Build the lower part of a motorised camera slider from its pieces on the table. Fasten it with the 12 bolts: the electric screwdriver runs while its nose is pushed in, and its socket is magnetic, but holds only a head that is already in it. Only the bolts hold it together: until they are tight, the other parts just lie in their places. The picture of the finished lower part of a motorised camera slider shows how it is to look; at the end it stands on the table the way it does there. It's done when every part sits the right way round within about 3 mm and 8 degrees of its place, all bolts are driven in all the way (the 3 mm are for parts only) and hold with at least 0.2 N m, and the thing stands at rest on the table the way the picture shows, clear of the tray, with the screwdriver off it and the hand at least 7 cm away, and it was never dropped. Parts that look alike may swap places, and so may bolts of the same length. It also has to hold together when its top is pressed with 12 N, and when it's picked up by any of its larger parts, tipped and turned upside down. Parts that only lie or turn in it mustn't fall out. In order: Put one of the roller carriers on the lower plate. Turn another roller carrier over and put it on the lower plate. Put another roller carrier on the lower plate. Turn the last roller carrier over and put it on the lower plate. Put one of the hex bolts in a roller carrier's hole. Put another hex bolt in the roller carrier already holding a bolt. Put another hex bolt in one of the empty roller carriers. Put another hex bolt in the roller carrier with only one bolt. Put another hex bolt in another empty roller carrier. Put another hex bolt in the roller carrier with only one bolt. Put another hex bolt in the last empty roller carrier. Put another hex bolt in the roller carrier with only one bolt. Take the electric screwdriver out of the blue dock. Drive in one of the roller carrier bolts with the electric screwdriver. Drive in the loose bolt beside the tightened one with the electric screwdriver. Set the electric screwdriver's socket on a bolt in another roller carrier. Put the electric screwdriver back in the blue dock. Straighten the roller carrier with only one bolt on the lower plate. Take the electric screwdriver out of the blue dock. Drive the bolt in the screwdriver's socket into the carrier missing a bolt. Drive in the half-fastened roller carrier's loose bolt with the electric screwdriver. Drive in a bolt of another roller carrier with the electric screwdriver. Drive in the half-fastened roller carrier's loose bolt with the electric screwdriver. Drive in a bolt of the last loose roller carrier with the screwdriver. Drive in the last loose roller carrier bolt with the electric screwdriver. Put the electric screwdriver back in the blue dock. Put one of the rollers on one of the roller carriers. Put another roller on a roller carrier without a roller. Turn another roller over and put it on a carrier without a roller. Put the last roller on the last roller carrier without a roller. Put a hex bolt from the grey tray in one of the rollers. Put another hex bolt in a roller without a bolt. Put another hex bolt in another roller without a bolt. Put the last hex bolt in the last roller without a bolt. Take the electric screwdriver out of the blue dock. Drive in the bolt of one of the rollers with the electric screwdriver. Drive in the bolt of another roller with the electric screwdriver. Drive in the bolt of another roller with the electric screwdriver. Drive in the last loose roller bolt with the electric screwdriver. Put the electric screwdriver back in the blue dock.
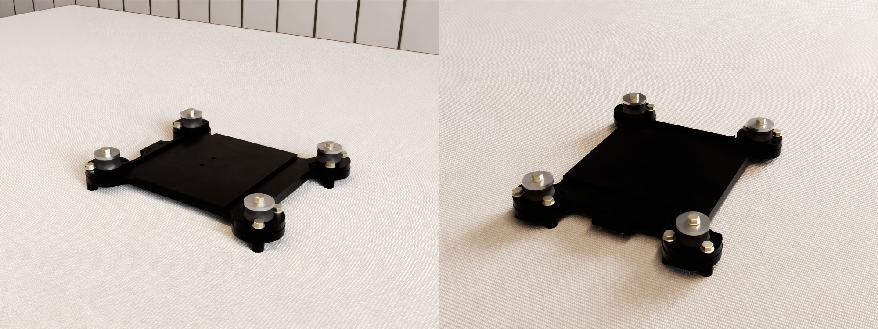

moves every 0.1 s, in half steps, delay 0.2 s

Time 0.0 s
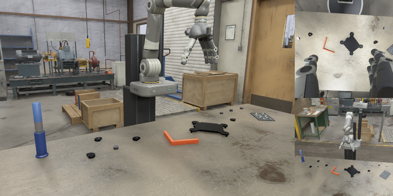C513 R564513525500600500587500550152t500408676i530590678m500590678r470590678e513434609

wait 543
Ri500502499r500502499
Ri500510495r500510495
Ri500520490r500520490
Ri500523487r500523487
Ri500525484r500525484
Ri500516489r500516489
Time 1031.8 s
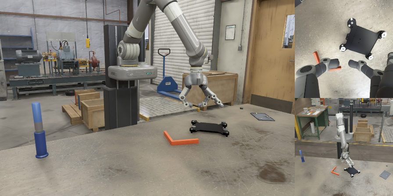C513 R561569518502600499600498501023t500476658i530624657m500522660r470624657e508428559

R500404500
R500406500
R502404499
R502406499503500503500
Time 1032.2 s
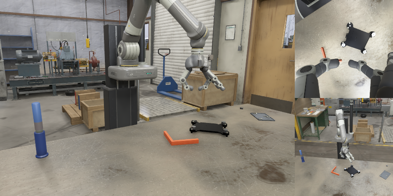C513 R561547518501600499600499501023t500476658i530624657m500522660r470624657e500419568

R500416500
R499432498
R499456498
R502476499
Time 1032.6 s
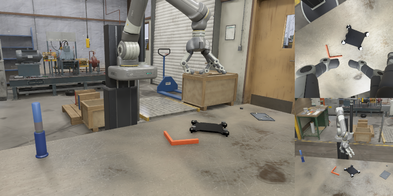C513 R561526518500600500600500501023t500476658i530624657m500522660r470624657e494413577

hold
R500498500
hold
hold
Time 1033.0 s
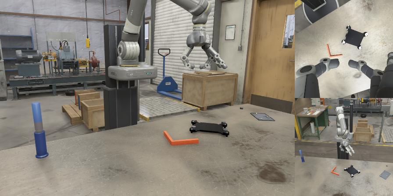C513 R561523518500600500600500501023t500476658i530624657m500522660r470624657e493413578

hold
R499500498 B500500497
R493500495500502500500 B499500490
R486500486500504500500 B498500483
R479500481500506500500 B497500477
R477500482500506500500 B496500470
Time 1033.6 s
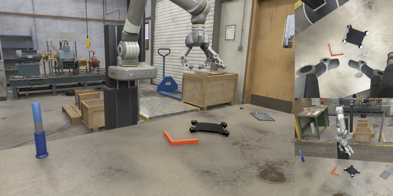C513 R556523514500600500600500496023t500476658i530624657m500522660r470624657e492413577

R477500482500506500500 B495500464
R476500484500506500500 B494500458
R477500485500506500500 B494500452
R478500487500506500500 B493500447
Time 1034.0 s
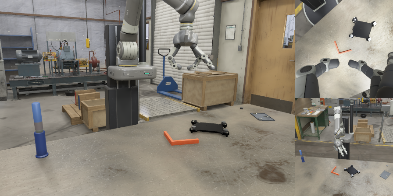C513 R538523503500600500598501481023t500476658i530624657m500522660r470624657e484413575

R478500487 B492500442
R478498490500504500500 B492500438
R478498492500506500500 B492501433
R481500493 B491501429
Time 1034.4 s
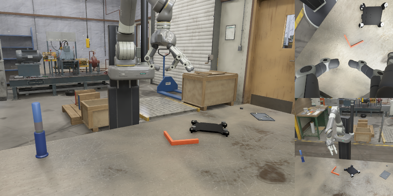C513 R509523493500600501592501460023t500476658i530624657m500522660r470624657e473413575

R482500494500504500500 B490501426
R485500497 B490501424
R487500500499502498500 B490501422
R489500499 B490501420
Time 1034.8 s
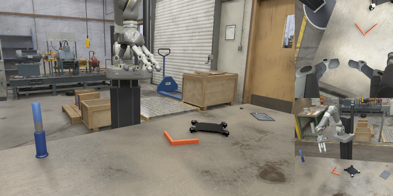C513 R472523489500600501579501438023t500476658i530624657m500522660r470624657e459413578

R490498501500502500500 B489501418
R493500501 B489501418
R496500501 B489501418
B490501419
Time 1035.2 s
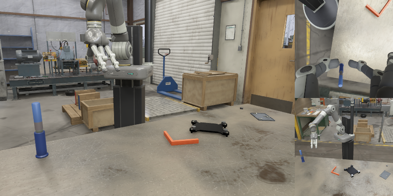C513 R434523496501600501559500420023t500476658i530624657m500522660r470624657e446413585

B490501419
R503500500 B490501421
R507500499 B490501423
R510498497 B490501427
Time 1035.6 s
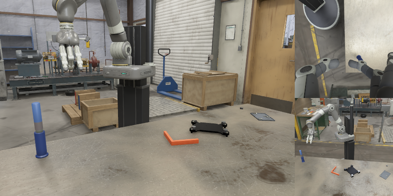C513 R401523511501600501537500407023t500476658i530624657m500522660r470624657e435413595

R510500494500498500500 B491501430
R512500492500496500500 B492501433
R512500492 B492501437
R514500491500496500500 B492501442
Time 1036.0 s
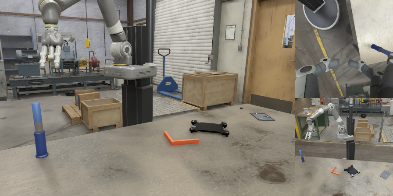C513 R379523530501600500517500402023t500476658i530624657m500522660r470624657e428413605

R517500489 B493501447
R516500484500496500500 B494501452
R516500484500494500500 B495501457
R517500483 B495501463
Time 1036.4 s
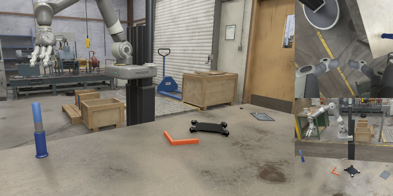C513 R366523545501600500503500400023t500476658i530624657m500522660r470624657e425413613

R519500482501496502500 B496501470
R520500480501494502500 B497501477
R520500478500494500500 B498501483
R519500479500494500500 B499501489
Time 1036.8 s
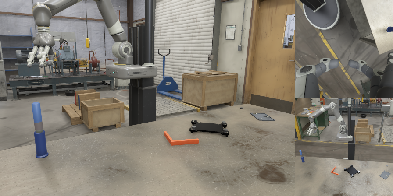C513 R362523552500600501498501400023t500476658i530624657m500522660r470624657e424413617

R519498479500494500500 B499501495
R517500480500494500500 B494501498
R514500486 B483501500
R512498492498498501500 B471500503
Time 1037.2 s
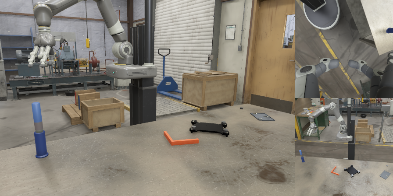C513 R365523550501600501500501400023t500476658i530625657m500522660r470624657e425413617

R515496493498496501500 B460500507
R514498491 B452500506
B445500505
B440499505
